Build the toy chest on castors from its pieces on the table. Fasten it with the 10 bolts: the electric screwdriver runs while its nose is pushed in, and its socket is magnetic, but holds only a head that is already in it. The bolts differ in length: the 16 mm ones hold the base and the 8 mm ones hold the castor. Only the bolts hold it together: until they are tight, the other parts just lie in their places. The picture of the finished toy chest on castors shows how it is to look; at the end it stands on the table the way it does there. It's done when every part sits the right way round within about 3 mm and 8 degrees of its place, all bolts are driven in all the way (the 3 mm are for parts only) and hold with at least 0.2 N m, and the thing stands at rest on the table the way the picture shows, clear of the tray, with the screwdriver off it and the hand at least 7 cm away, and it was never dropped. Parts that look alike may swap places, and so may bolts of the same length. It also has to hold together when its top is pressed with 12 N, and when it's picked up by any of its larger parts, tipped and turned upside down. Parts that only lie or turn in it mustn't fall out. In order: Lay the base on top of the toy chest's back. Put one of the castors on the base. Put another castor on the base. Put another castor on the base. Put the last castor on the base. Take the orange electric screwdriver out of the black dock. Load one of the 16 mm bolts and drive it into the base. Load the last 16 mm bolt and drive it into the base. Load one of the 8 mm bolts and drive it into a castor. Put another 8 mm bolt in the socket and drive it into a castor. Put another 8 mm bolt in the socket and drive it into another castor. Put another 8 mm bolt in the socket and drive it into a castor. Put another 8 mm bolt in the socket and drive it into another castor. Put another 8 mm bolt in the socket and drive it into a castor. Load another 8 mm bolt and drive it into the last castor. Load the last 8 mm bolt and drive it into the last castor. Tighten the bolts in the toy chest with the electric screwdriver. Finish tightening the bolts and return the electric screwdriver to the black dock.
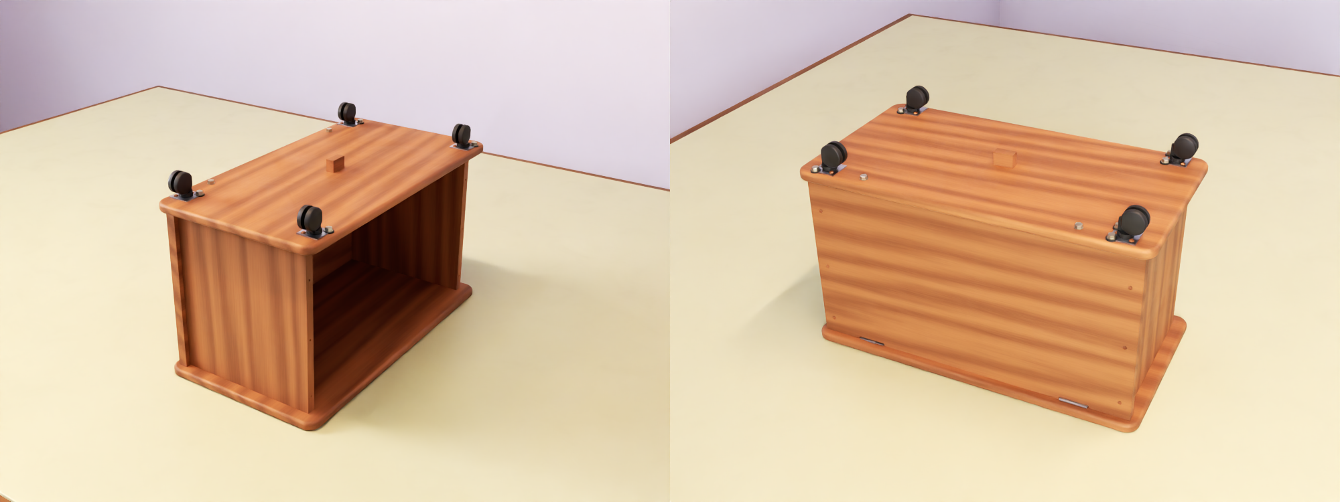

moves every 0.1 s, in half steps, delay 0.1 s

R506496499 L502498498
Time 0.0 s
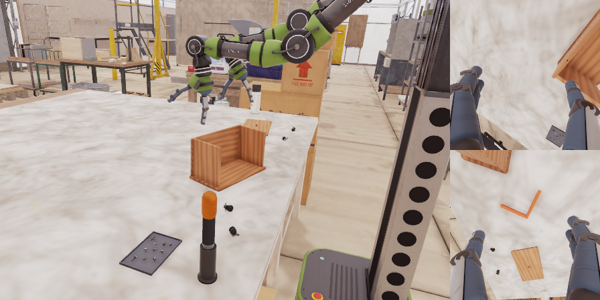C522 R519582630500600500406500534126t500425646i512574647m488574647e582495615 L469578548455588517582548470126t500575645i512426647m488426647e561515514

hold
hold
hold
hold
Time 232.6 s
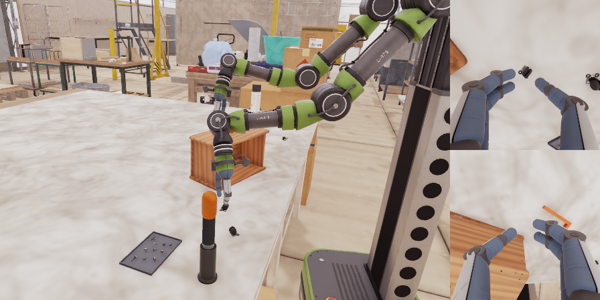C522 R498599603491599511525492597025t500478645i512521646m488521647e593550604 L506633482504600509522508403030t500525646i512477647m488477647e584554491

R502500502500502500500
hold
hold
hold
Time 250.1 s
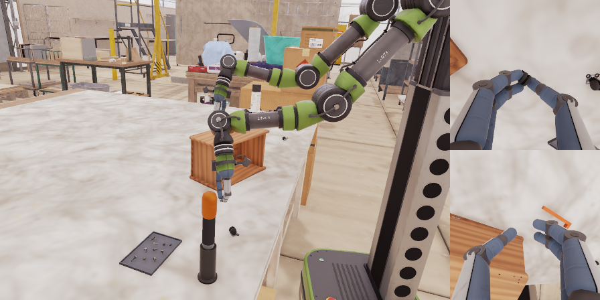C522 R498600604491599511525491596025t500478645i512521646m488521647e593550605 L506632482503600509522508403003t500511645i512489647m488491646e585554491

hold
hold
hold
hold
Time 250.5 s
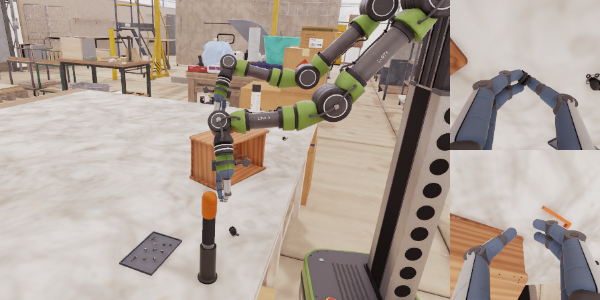C522 R498600604491599511525491596025t500478645i512521646m488521647e593550605 L506632482503600509522508403003t500511645i512488647m488492646e585554491

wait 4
Lm500500501
hold
hold
Lm500500499
hold
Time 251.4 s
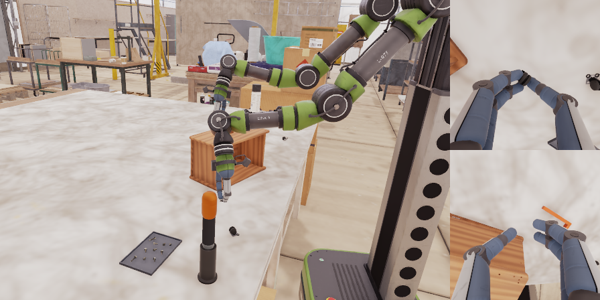C522 R498600604491599511525491596025t500478645i512521646m488521647e593550605 L506632482503600509522508403003t500511645i512488647m488492647e585554491

hold
hold
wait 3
L502496500
R504490501e496488501 L502488500e494486501
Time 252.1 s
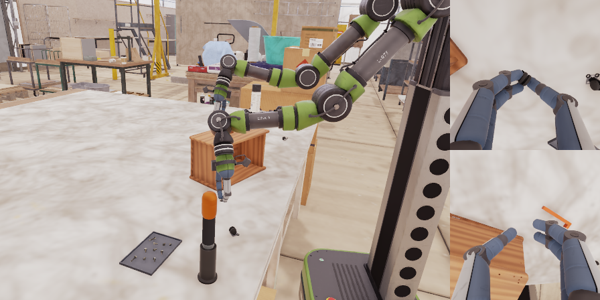C522 R498600604491599511525491596025t500478645i512521646m488521647e593550605 L506632482503600509522508403003t500511645i512488647m488491646e585554491

R504476501e496474501 L502476500e494472501
R502458500e496456501 L504458501i500507497e494454501
R502442500e496440501 L504442501e494438501
R502430500e496426501 L504430501e492426500
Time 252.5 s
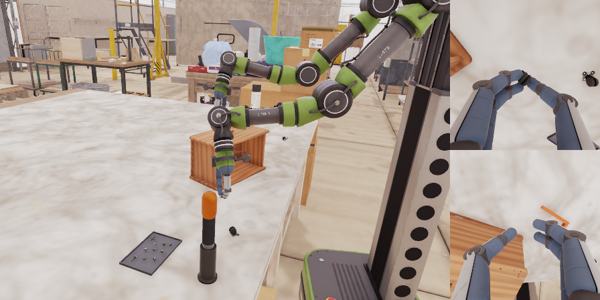C522 R498595604491599511525491596025t500478645i512521646m488521647e593547605 L506628482503600509522508403003t500511645i512489647m488491646e585551491

R504422499e496418499 L504422501e492414500
R502418498e496410499 L502418498m500500501e492406500
R502418500e498404500 L502416498e492400500
R502422500e500402500 L504422499e492398500
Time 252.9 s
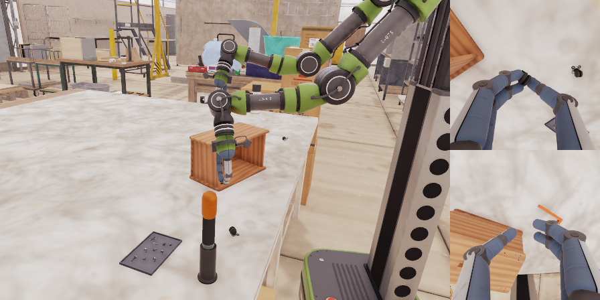C522 R498582604492599511525491596025t500478645i512521646m488521647e593537605 L506615482504600509522508403003t500511645i512489647m488491646e585541491

R504432501e502406500 L506432501i500505498m500502499e494400501
R504446501e504414501 L506444501e494406501
R504462499e504428499 L506460501i500506497m500501499e494420501
Re504448499 Le494440501
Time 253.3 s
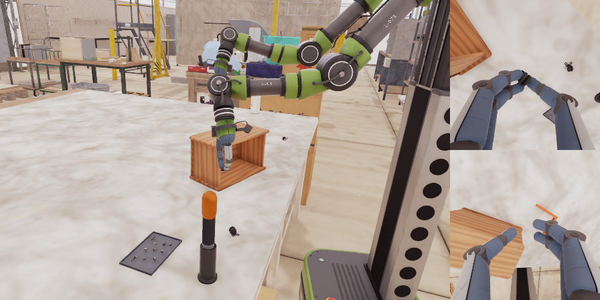C522 R498571604492599511525491596025t500478645i512521646m488521647e592526605 L506604482504600509522508403003t500511645i512488647m488492646e585531491

Lm500499500
R504498501
hold
hold
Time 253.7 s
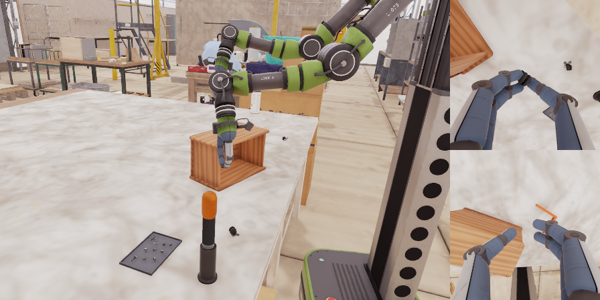C522 R498570604491599511525491596025t500478645i512521646m488521647e593520605 L506603482503600509522508403003t500511645i512488646m488491646e585524491

hold
hold
hold
hold
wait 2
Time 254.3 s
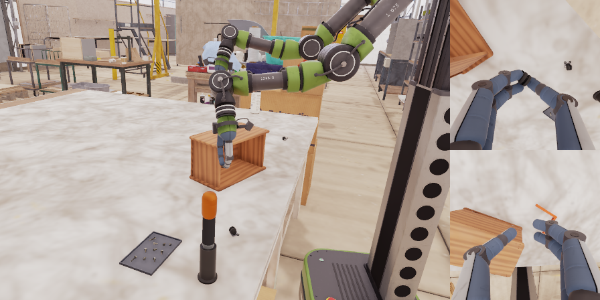C522 R498570604491599511525491596025t500478645i512521646m488521647e593520605 L506603482503600509522508403003t500511645i512488646m488491646e585524491

Li500507498
hold
L507494507500506500500
L511486518500512500500
L520474543500528500500
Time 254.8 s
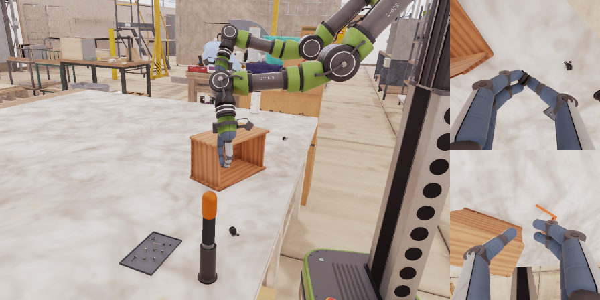C522 R498570604491599511525491596025t500478645i512521646m488521647e593520605 L506602483503600509520508402003t500511645i512488647m488491646e585525491

L530460567500542500500
L543450592500558500500
L552442608500568500500
L556444619500574500500
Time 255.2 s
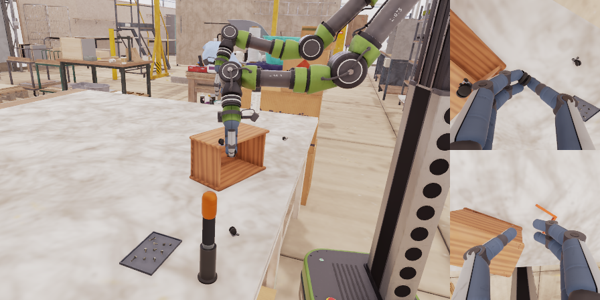C522 R498570604491599511525491596025t500478645i512521646m488521647e593520605 L511596495505600508495508400003t500511645i512488647m488491646e593530494

L555450625500576500500
L553458624502578500500
L551462624502578500500
L554468622502580498500
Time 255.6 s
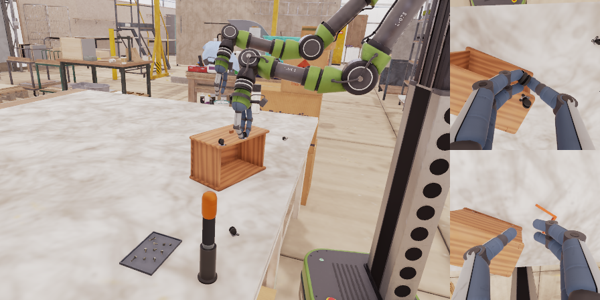C522 R498570604491599511525491596025t500478645i512521646m488521647e593520605 L521587515508600505452508413003t500511645i512488647m488491646e606535499

L558474623500580498500
L559480626500582498500
L561484628502582500500
L560486630502582500500
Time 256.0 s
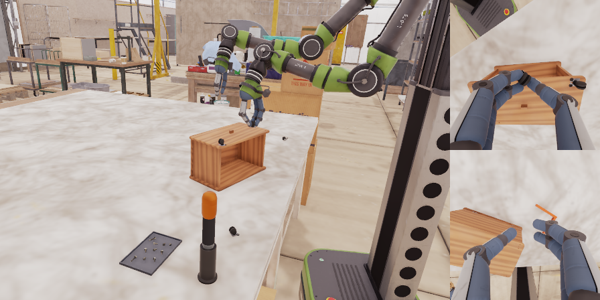C522 R498570604491599511525491596025t500478645i512521646m488521647e593520605 L530583537510600500417508445003t500511645i512488647m488491646e614537503

L563492628502582500500
L563498626502582500500
L561508624502580498500
L550520599502564498500
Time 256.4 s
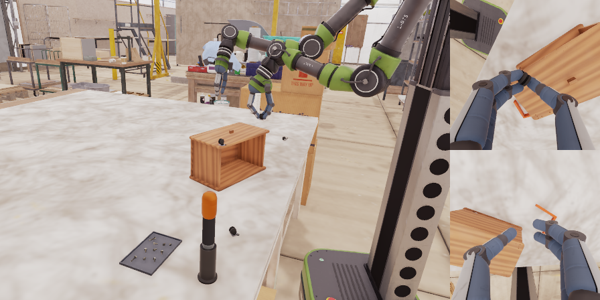C522 R498570604491599511525491596025t500478645i512521646m488521647e593520605 L541582558509600496401508491003t500511645i512488647m488491646e619538506

L530534565502542498500
L512536531502520500500
L502530509502508500500
L500518500
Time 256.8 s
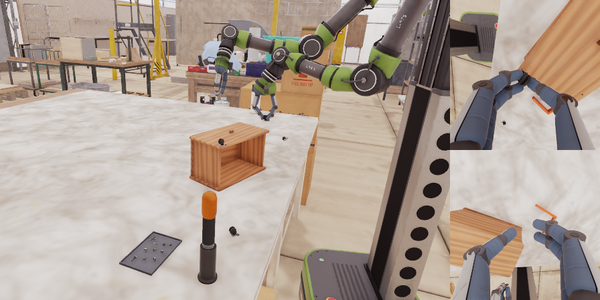C522 R498570604491599511525491596025t500478645i512521646m488521647e593520605 L546588570508599494402509515003t500511645i512488647m488491646e620538509

L501508496
hold
hold
hold
hold
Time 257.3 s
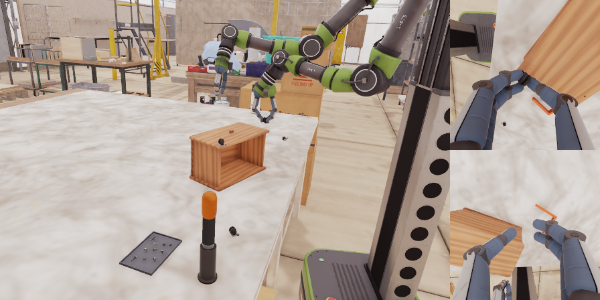C522 R498570604491599511525491596025t500478645i512521646m488521647e593520605 L546589569508600494402509516003t500511645i512488647m488491646e620538509

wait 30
L501506496
L498522491499500504500
L496534487497500506500
L496534487
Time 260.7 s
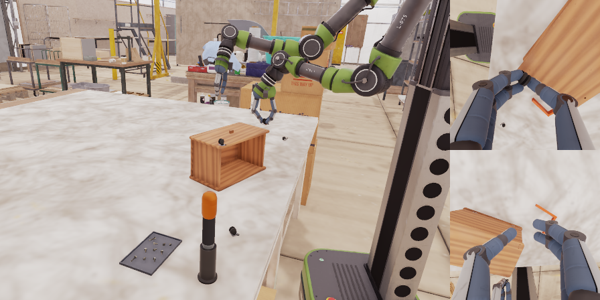C522 R498570604491599511525491596025t500478645i512521646m488521647e593520605 L546591569507600494402508516003t500511645i512488647m488491646e620538508

L500524492i500505498m500502499
L501512496500500502500
Li500506498m500501500
L502500498m500500501
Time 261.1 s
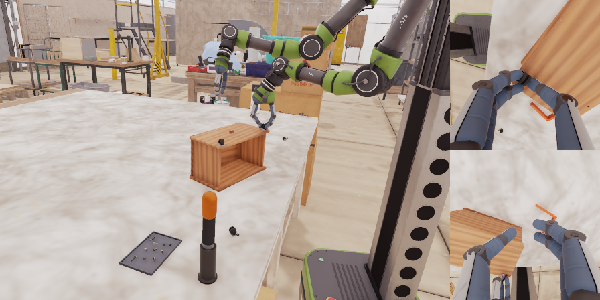C522 R498570604491599511525491596025t500478645i512521646m488521647e593520605 L545595568505600493401506516003t500511645i512488647m488492645e621538508

hold
hold
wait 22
L502500500
L504504503
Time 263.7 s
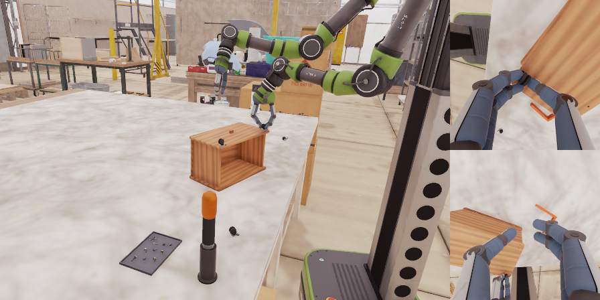C522 R498570604491599511525491596025t500478645i512521646m488521647e593520605 L545596568505600493401506516003t500511645i512488647m488492646e621539508

L503508505
L504510503
L502510500
hold
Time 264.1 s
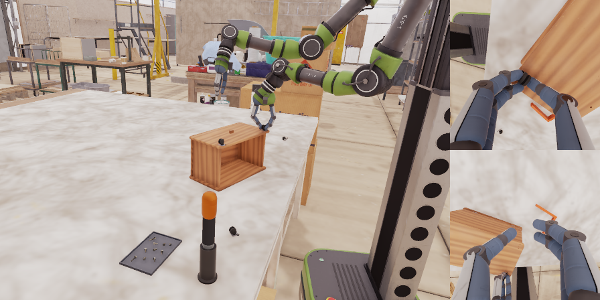C522 R498570604491599511525491596025t500478645i512521646m488521647e593520605 L545597568505600493401506516003t500511645i512488647m488492646e621538508

L500504498m500502499
hold
L500500498m500502499
L502498498
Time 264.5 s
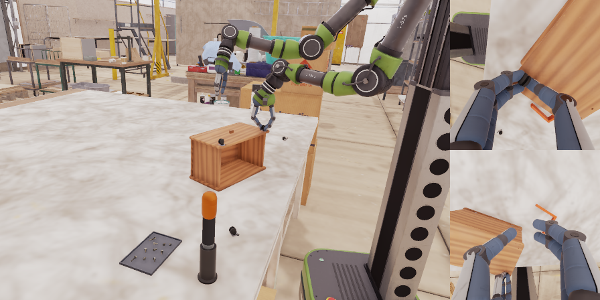C522 R498570604491599511525491596025t500478645i512521646m488521647e593520605 L545598568505600493401506516000t500508644i512491646m488493646e621538508

hold
L502500498
hold
L502502498
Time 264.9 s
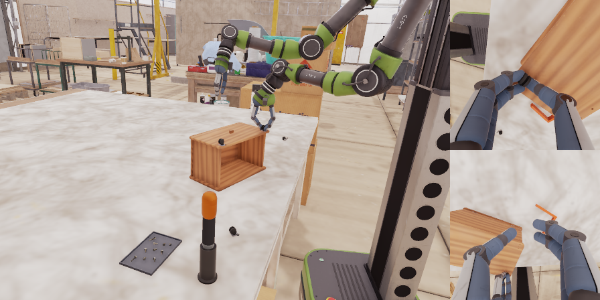C522 R498570604491599511525491596025t500478645i512521646m488521647e593520605 L545598568505600493401506516000t500508644i512491646m488494645e621538508

hold
hold
hold
Li500503499
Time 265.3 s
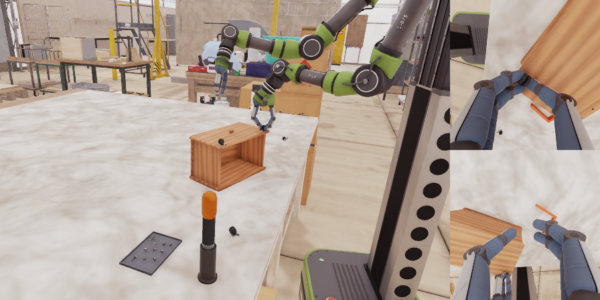C522 R498570604491599511525491596025t500478645i512521646m488521647e593520605 L545598568505600493401506516000t500508644i512491646m488494645e621538508

hold
hold
hold
hold
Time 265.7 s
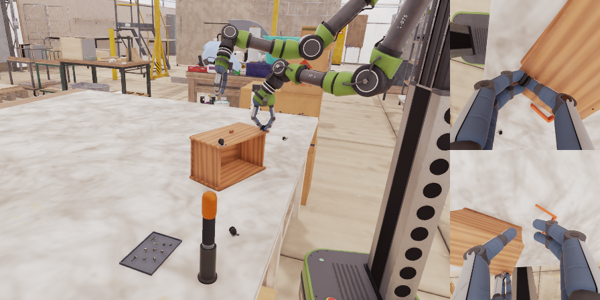C522 R498570604491599511525491596025t500478645i512521646m488521647e593520605 L545598568505600493401506516000t500508644i512491646m488494645e621538508

hold
hold
hold
hold
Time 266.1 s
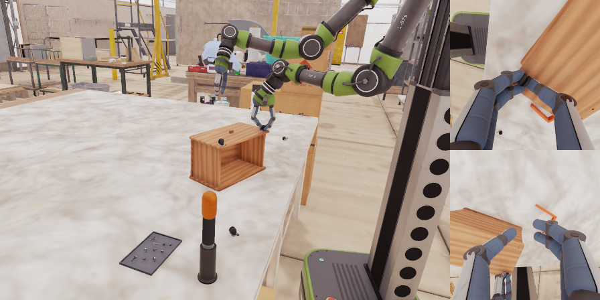C522 R498570604491599511525491596025t500478645i512521646m488521647e593520605 L545598568505600493401506516000t500508644i512492646m488494645e621538508

hold
hold
hold
hold
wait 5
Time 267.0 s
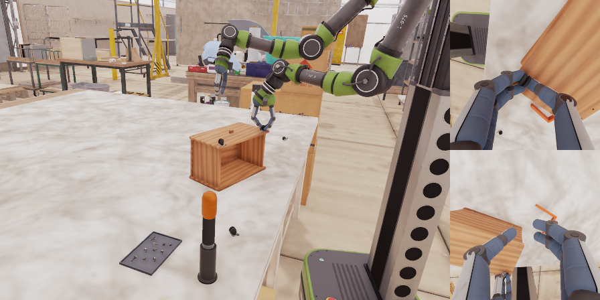C522 R498570604491599511525491596025t500478645i512521646m488521647e593520605 L545598568505600493401506516000t500508644i512492646m488494645e621538508

hold
hold
hold
hold
Li500501500m500499500
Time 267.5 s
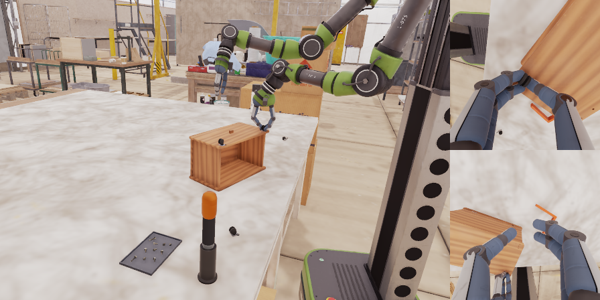C522 R498570604491599511525491596025t500478645i512521646m488521647e593520605 L545598568505600493401506516000t500508644i512492646m488494645e621538508

Lt500501500i500499500
Lt500503500i500498500m500497500
L502498500t500504500i500496500m500495500
Lt500505500i500495500m500494500
Lt500504501i500496500m500494501
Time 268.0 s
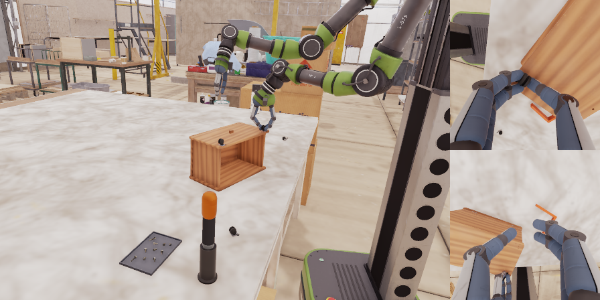C522 R498570604491599511525491596025t500478645i512521646m488521647e593520605 L545598568505600493401506516003t500511643i512489646m488491645e621538508

Lt500504501
Lt500504501
Lt500510502i500495501m500495501
Lt500511502m500494501
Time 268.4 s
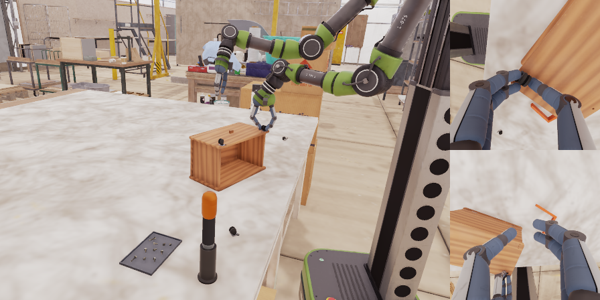C522 R498570604491599511525491596025t500478645i512521646m488521647e593520605 L545598568505600493401506516010t500514644i512485646m488486646e621538508

Lt500511502i500496500
Lt500509502
L500500498t500508502i500498500
L500494498
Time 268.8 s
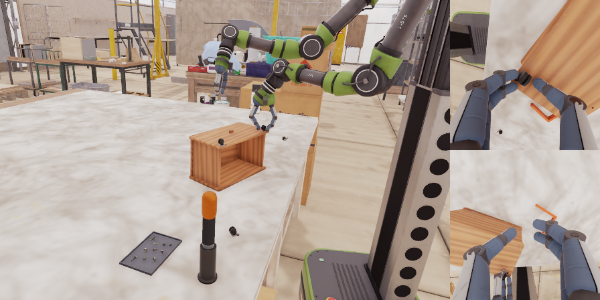C522 R498570604491599511525491596025t500478645i512521646m488521647e593520605 L545598569505600493401506516023t500522645i512481646m488481646e621538508

L500484498t500507501i500498500m500498500
L502470498t500505501
L502460498t500498500
L504458499t500495499
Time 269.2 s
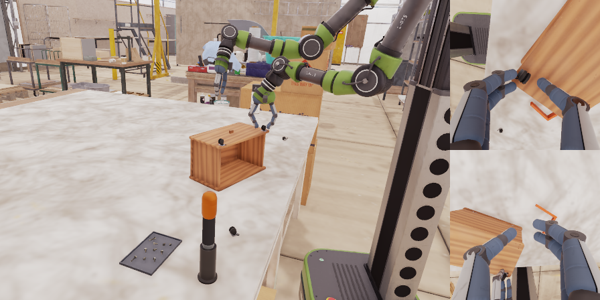C522 R498570604491599511525491596025t500478645i512521646m488521647e593520605 L545595569505600493401506516032t500528646i512479646m488479647e621538508

L504464499t500494499
hold
hold
hold
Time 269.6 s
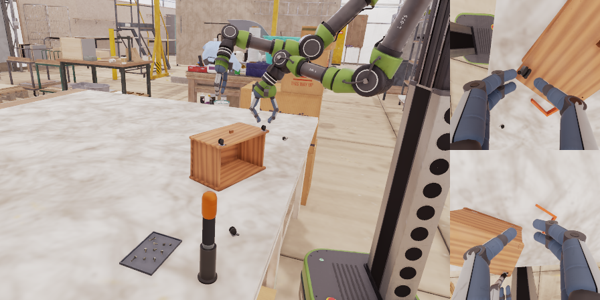C522 R498570604491599511525491596025t500478645i512521646m488521647e593520605 L545589569505600493401506516026t500522646i512479646m488479647e621538508

hold
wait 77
R507500503
R517506509
R532518525
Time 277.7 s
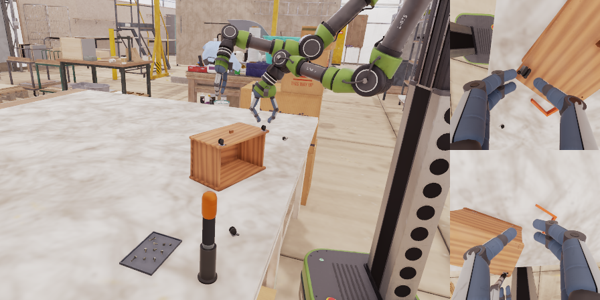C522 R498570604491599511525491596025t500478645i512521646m488521647e593520605 L545589569505600493401506516026t500522645i512479646m488479647e621538508

R552532539498502500500t500499500i500501500
R573542555496504497500
R587548566496504497500
R596548570496504497500
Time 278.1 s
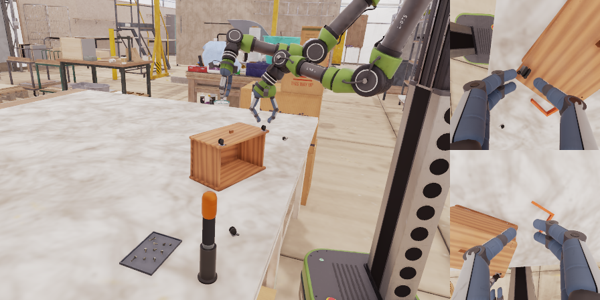C522 R505575610492599510526492596026t500478645i512521647m488521647e600525607 L545589569505600493401506516026t500522645i512479646m488479647e621538508

R598548570m500501500
R599550568496504497500 L500498498
R597552568
R597556568497504495500
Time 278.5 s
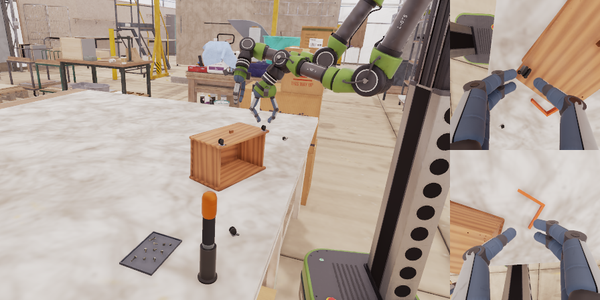C522 R521583622493599508528494596027t500477645i512522647m488522647e614533610 L545589569505600493401506516026t500522645i512479646m488479647e621538508

R596558570497504495500t500499500i500501500m500501500
R598558572 L502498498
R602554571498504498500
R602552571498504498500
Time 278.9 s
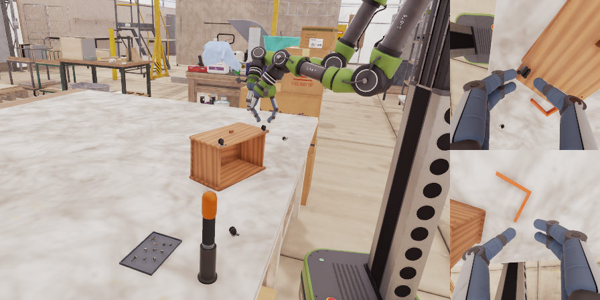C522 R538593634495600506530496595028t500477645i512522647m488522647e625537611 L545589569505600493401506516026t500522645i512479646m488479647e621538508

R600552570498506498500
R596554572496504497500
R594556571497504495500
R594556571497504495500
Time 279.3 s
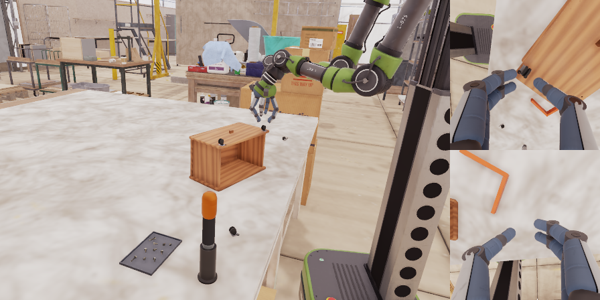C522 R555603646496600504533497594029t500476645i512522647m488523647e634540611 L545589569505600493401506516026t500522645i512479646m488479647e621538508

R596558572
R597558576498504498500
R597558578498504498500
R597558576498504498500
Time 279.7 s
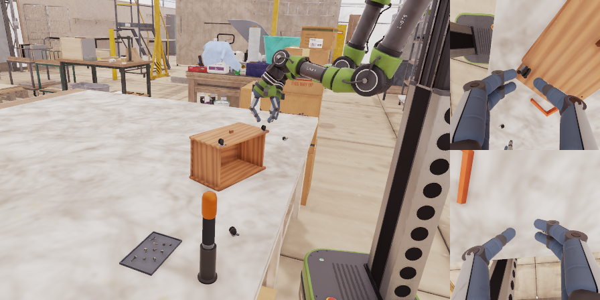C522 R571613659498600502535499594029t500476645i512522647m488523647e639540614 L545589569505600493401506516026t500522645i512479646m488479647e621538508

R596560572499504496500
R579558554499504496500
R551552532
R524540515
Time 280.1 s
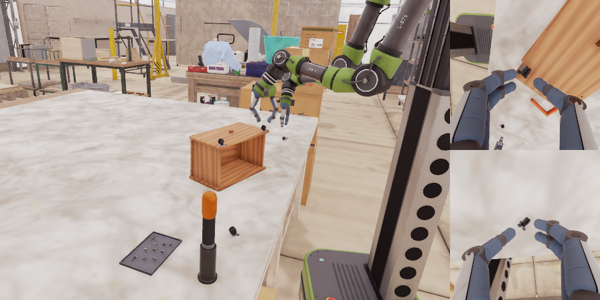C522 R588623671499600500537500593029t500476645i512522647m488523647e640539619 L545589569505600493401506516026t500522645i512479646m488479647e621538508

R508526502
R502514498
hold
hold
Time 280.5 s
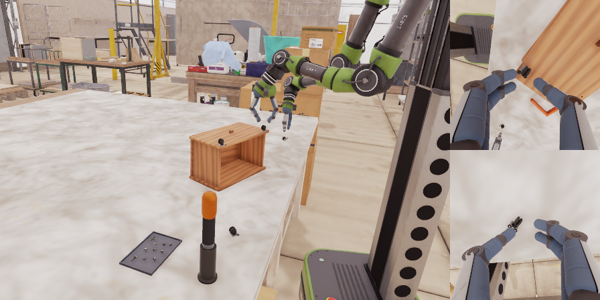C522 R590629673500600500537500593029t500476645i512522647m488523647e639538622 L545589569505600493401506516026t500522645i512479646m488479647e621538508

hold
hold
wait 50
R502500498
R507510497
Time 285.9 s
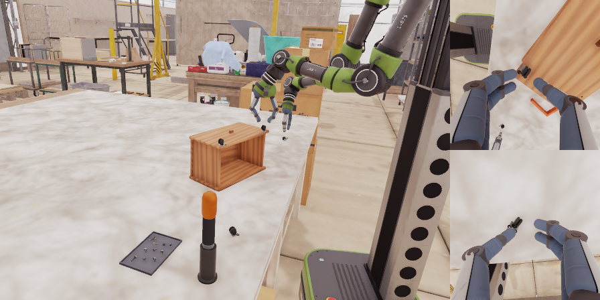C522 R590630673500600500537499593029t500476645i512522647m488523647e639538622 L545589569505600493401506516026t500522645i512479646m488479647e621538508

R513522496
R515536497500502500500
R515544495
R512538490
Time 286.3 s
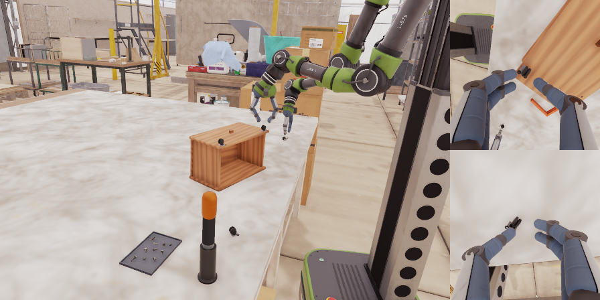C522 R592634673500600500538500593029t500476645i512522647m488523647e639538623 L545589569505600493401506516026t500522645i512479646m488479647e621538508

R511526484
R510514482
R512510478
R510512478500500500500t500500501
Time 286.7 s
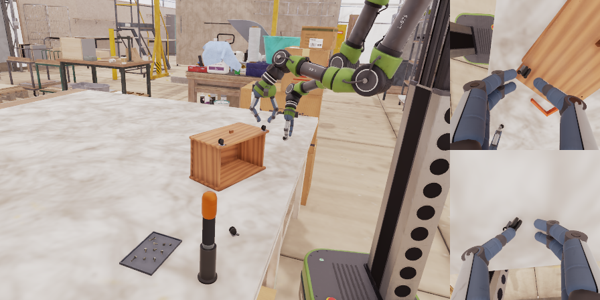C522 R594638671500600500538500592029t500476645i512522647m488523647e638538624 L545589569505600493401506516026t500522645i512479646m488479647e621538508

R510512478
R508502479
R507488483
R504468489
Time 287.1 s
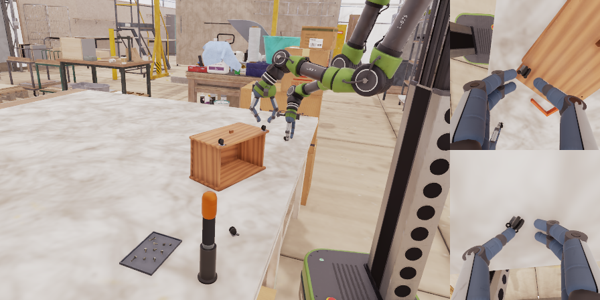C522 R595640667500600500538500592029t500476646i512522647m488523647e640539621 L545589569505600493401506516026t500522645i512479646m488479647e621538508

R501452494
R500454498
R502464498
hold
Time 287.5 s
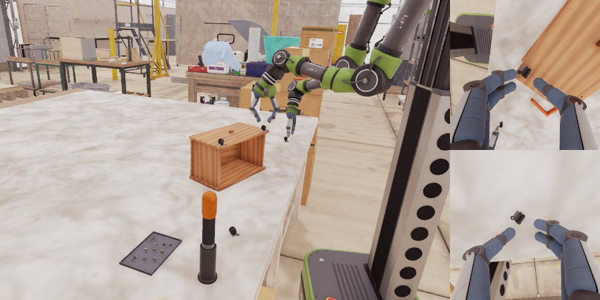C522 R595633666500600500538500592029t500476646i512522647m488523647e643540616 L545589569505600493401506516026t500522645i512479646m488479647e621538508

hold
hold
R500498498
hold
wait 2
